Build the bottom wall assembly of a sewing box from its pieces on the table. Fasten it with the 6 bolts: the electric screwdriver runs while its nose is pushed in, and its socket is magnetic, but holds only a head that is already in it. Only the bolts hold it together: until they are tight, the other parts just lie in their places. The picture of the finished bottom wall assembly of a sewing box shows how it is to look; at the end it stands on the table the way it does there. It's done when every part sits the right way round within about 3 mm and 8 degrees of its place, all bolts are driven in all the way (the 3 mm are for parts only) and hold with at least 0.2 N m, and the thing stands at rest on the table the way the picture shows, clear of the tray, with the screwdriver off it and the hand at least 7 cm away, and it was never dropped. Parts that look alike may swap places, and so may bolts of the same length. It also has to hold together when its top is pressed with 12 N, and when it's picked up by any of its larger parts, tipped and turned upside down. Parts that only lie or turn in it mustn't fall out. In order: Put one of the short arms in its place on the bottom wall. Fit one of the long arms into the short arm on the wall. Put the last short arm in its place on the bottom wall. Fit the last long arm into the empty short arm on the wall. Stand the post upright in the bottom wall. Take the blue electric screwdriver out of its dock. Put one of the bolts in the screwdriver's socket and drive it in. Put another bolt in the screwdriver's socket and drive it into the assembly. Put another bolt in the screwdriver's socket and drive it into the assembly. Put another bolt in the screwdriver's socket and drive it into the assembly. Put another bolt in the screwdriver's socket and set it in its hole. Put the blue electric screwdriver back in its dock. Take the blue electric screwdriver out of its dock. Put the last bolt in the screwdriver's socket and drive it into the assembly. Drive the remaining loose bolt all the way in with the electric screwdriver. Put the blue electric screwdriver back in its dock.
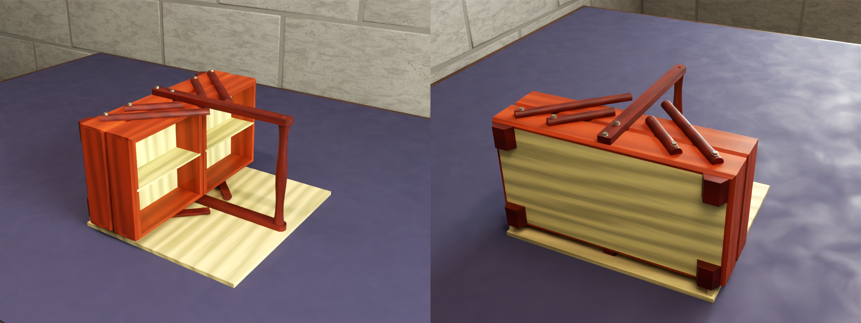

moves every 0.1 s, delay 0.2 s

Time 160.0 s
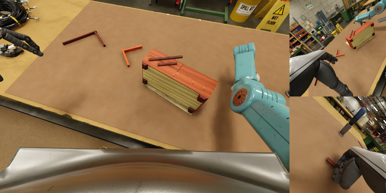C562 R627645346500600500588500453001t517535606i518560608m506543574e578583291 L410569314511599491441500419096t515512623i521394624m504394625e369563245

hold
hold
hold
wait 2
R500501500
hold
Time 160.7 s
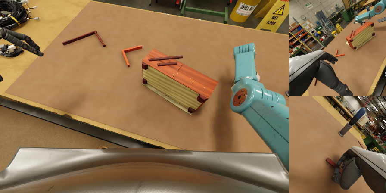C562 R627645346500600500588500453001t517535606i518560608m506543574e578583291 L410569314511599491441500419096t515512623i521394624m504394625e369563245

R500501500
R500502500
R501502499
R502502499
R503502498i500499501
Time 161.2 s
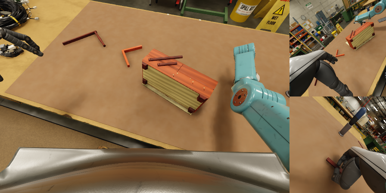C562 R627646346500600500588500453001t517535606i518559607m506543574e578583291 L410569314511599491441500419096t515512623i521394624m504394625e369563245

R503501498
R503501498
R503502499
R503503499
R503502499
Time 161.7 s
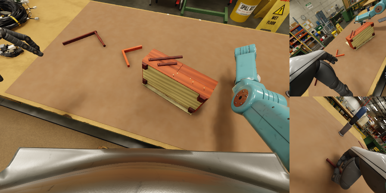C562 R629646345500600500588500453001t517535606i518559608m506543574e578583290 L410569314511599491441500419096t515512623i521394624m504394625e369563245

R502502499
R502503498i500501500
R501502499
R501501499
Ri499502501
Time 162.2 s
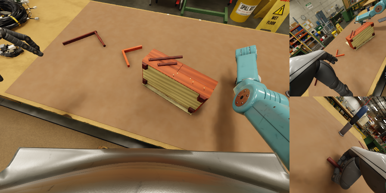C562 R630647344500600500588500453000t517535606i519558607m506543574e579583290 L410569314511599491441500419096t515512623i521394624m504394625e369563245

Ri499502501
hold
Ri499502501
hold
Ri499502502
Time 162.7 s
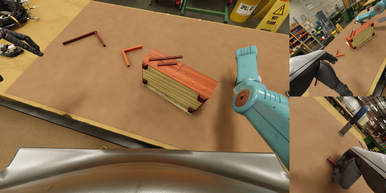C562 R630647344500600500588500453001t517535606i518559607m506543574e579583290 L410569314511599491441500419096t515512623i521394624m504394625e369563245

hold
hold
Ri499503502
R502501499
R503500498t500498500i499505501
R504500497i499505501
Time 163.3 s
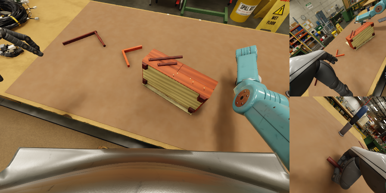C562 R630647344500600500588500453001t517535606i518559608m506543574e579583290 L410569314511599491441500419096t515512623i521394624m504394625e369563245

R504500497t500496501i499506501
R504499498i499505501
R505499498t500496500i499506500
R505499498t500497500i499505500
R505499498t500497500
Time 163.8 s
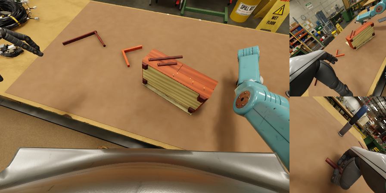C562 R632647343500600500588500453008t517531607i517566609m506543574e580584289 L410569314511599491441500419096t515512623i521394624m504394625e369563245

R505498498t500498500i500499499
R504496497i500497499
R504491497t500499500
R506485497
R509480495i500499500
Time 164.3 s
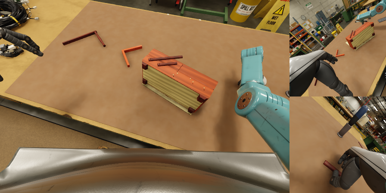C562 R634646342500600500588500453013t517528606i517568608m506543574e581584288 L410569314511599491441500419096t515512623i521394624m504394625e369563245

R512479494
R514481493
R514485493
R511491495
R507496496
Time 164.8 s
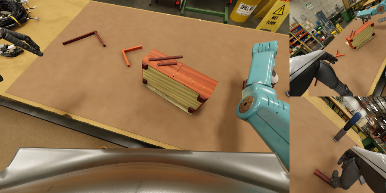C562 R640636339500600500588500453013t517527606i517567608m506543574e583586286 L410569314511599491441500419096t515512623i521394624m504394625e369563245

R504498498
hold
hold
hold
hold
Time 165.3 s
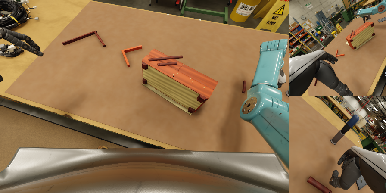C562 R643634337500600500588500453013t517527606i517567608m506543574e585586285 L410569314511599491441500419096t515512623i521394624m504394625e369563245

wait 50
R499500500500499499500
R497502501503499498500
R495505503506499497500
R492508504509499496500
R488511506512498494500
R487512506515498493500e487523477
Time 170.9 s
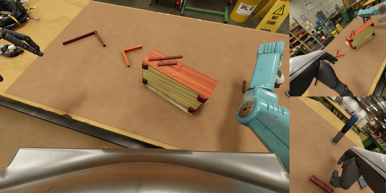C562 R642635338503600506589500454013t517527606i517567608m506543574e583588283 L410569314511599491441500419096t515512623i521394624m504394625e369563245

R487512506515498492500e491522474
R487512506515498493500e495518474
R487512506514498494500e498514476
R490511504510498495500
R494511502506499497500e502505489
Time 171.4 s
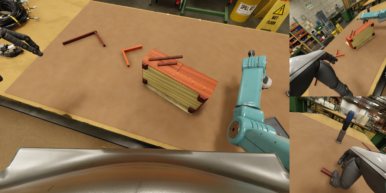C562 R635641343515594531591500458013t517527606i517567608m506543574e578599272 L410568313511599491441500419096t515512623i521394624m504394625e369563245

R498512502
R500511500
R500507500
hold
hold
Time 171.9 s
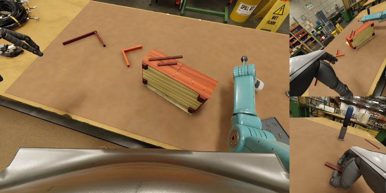C562 R633646344518591538591500459013t517527606i517567608m506543574e578601266 L410569313511599491441500419096t515512623i521394624m504394625e369563245

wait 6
R500502500
R500504500
R500504500
R500505500
R500505500500500500500
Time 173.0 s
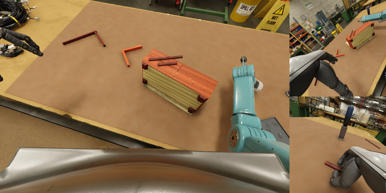C562 R633647344518591538591500459013t517527606i517567608m506543574e578601267 L410569313511599491441500419096t515512623i521394624m504394625e369563245

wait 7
Rt499500501
hold
hold
Re487502504
hold
R500506499t500500502
hold
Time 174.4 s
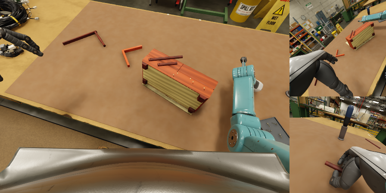C562 R633647344518590539591500459013t517527606i517567608m506543574e576601267 L410569314511599491441500419096t515512623i521394624m504394625e369563246

Rt500504501i500496500
Rt500505500i501495500
hold
Ri501495500
Ri500495500
